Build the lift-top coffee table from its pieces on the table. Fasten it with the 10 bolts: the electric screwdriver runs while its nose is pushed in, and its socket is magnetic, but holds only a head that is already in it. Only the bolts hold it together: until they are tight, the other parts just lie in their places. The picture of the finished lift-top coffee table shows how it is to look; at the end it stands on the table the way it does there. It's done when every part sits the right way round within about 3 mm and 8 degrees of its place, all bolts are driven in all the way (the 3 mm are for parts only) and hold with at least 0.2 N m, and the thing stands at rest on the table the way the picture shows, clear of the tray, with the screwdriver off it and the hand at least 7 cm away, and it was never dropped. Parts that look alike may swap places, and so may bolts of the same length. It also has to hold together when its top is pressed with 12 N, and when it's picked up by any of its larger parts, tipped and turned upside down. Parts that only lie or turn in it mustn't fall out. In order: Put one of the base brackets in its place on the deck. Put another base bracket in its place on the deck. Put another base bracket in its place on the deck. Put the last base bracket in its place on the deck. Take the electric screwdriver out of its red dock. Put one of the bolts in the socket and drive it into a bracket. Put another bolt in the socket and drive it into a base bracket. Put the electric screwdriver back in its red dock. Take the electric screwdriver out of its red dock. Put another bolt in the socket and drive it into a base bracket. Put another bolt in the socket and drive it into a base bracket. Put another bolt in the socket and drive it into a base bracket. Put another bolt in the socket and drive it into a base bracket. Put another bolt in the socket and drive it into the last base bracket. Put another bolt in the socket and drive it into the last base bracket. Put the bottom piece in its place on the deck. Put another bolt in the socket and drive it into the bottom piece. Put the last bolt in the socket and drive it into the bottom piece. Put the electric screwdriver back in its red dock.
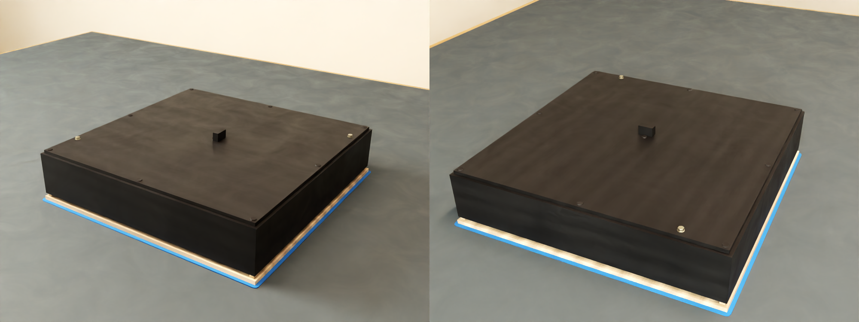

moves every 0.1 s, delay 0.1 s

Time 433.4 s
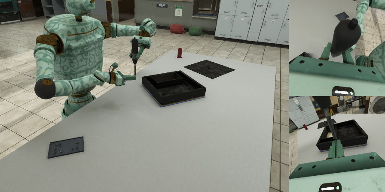C530 R487626524588520542543501410002e391604447 L485594521462564434413500549035e506580628

L502499500500495500500
L502498501500487500500
L500498501500482500500
L500498500500481500500e499487511
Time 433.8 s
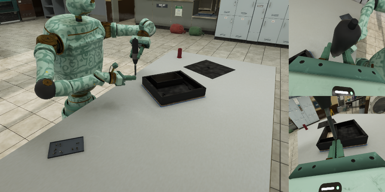C530 R487626524588520542543501410002e391604447 L486594521471565429407499538035e506579629

L501498500500482500500
L502498501500482500500
L502499501500482500500
L500498501500481500500
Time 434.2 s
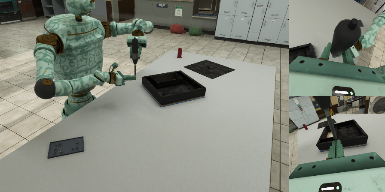C530 R487626524588520542543501410002e391604447 L487594521492565424400499510035e506574632

L500498501500481500500
L501498500500481500500
L502499500500481500500
L502499501500481500500
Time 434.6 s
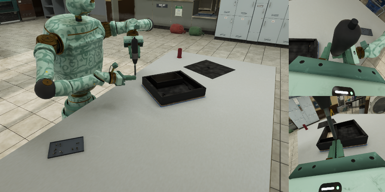C530 R487626524588520542543501410002e391604447 L488594521514565425402499481035e506569630

L500498502500482500500
L499498501500481500500
L500499501500481500500
L502499501500481500500
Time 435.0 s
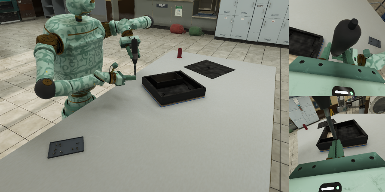C530 R487626524588520542543501410002e391604447 L488594521535565432411499454035e505563623

L502499502500481500500
L500499503500481500500
L499498502500486500500
L499497500
